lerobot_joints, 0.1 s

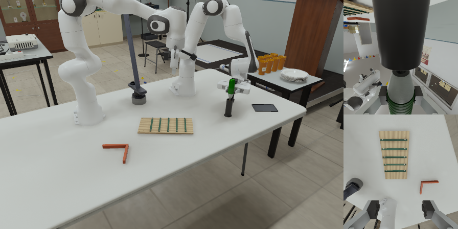R joints 26 -5 18 118 1 70 -12, 430 -1 366, -3 -5 -100, 82 -57 0, 64. L joints -42 18 9 148 86 86 -165, 477 381 166, 50 -87 -3, 87 50 -1, 36. Camera 1429 -676 786, -73 48 -49, 55 83 0
{"right_j1.pos": 25.8, "right_j2.pos": -5.1, "right_j3.pos": 18.0, "right_j4.pos": 118.4, "right_j5.pos": 0.9, "right_j6.pos": 70.0, "right_j7.pos": -11.7, "right_grip.pos": 80, "left_j1.pos": -41.7, "left_j2.pos": 18.1, "left_j3.pos": 9.2, "left_j4.pos": 147.8, "left_j5.pos": 85.8, "left_j6.pos": 86.2, "left_j7.pos": -165.0, "left_grip.pos": 44}

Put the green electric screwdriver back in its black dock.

{"right_j1.pos": 25.8, "right_j2.pos": -5.1, "right_j3.pos": 18.0, "right_j4.pos": 118.4, "right_j5.pos": 1.0, "right_j6.pos": 70.0, "right_j7.pos": -11.7, "right_grip.pos": 80, "left_j1.pos": -41.6, "left_j2.pos": 18.7, "left_j3.pos": 9.1, "left_j4.pos": 147.7, "left_j5.pos": 85.8, "left_j6.pos": 86.0, "left_j7.pos": -165.5, "left_grip.pos": 32}
